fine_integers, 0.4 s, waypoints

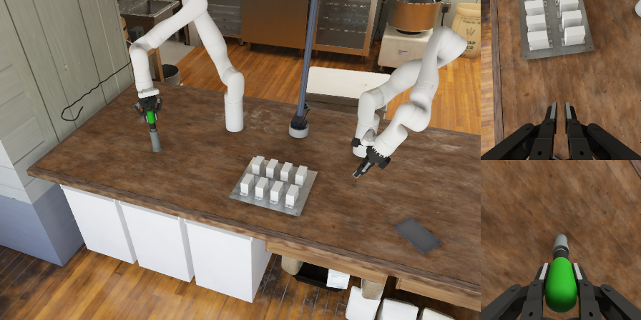R 363 -624 193, 2 1 -100, 73 -68 0, 34. L 459 342 201, -7 -41 -91, -99 17 0, 11. Camera 1689 368 1190, -72 -30 -62, -36 93 -3
36311,-62395,19318,-28787,-12465,-294,3423,45923,34187,20055,17937,-21313,3878,1100

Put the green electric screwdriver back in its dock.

36316,-62481,20067,-28826,-12461,-188,2451,45908,34199,20037,17936,-21313,3877,1100
